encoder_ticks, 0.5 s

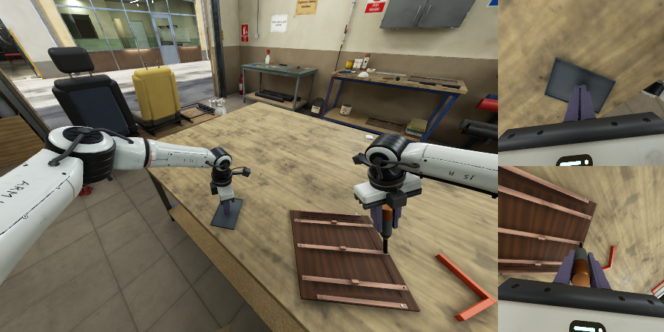R joints 96 39 -107 90 -99 97 35, 499 -319 908, -4 -40 -91, 25 -89 38, 30. L joints 89 25 -118 71 -81 62 -17, 546 188 779, 0 0 -100, -87 -49 0, 2. Torso joints 363. Base. Camera 155 17 1343, 77 15 -62, 20 -98 0
3142,2496,836,3068,924,3154,2451,30,3061,2336,702,2854,1131,2759,1851,2,363,0,0,2048

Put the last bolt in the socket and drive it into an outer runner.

3153,2461,835,3056,926,3190,2468,0,3022,2456,798,2967,1180,2616,1751,0,363,0,0,2048
